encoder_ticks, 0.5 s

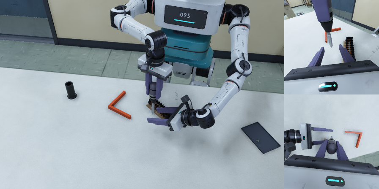R joints 102 5 -87 55 -83 100 -111, 556 -29 199, 0 0 -100, -31 -95 0, 35. L joints 70 13 -70 37 -53 82 -93, 559 -18 70, -25 -83 -50, -96 29 0, 64. Torso joints 276. Base. Camera 1307 172 961, -67 -23 -70, -32 95 0
3204,2100,1060,2669,1105,3187,784,35,2846,2193,1251,2468,1441,2982,992,64,276,0,0,2048

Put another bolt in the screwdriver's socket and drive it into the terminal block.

3206,2101,1061,2676,1106,3188,790,26,2851,2198,1252,2450,1441,3010,972,64,276,0,0,2048
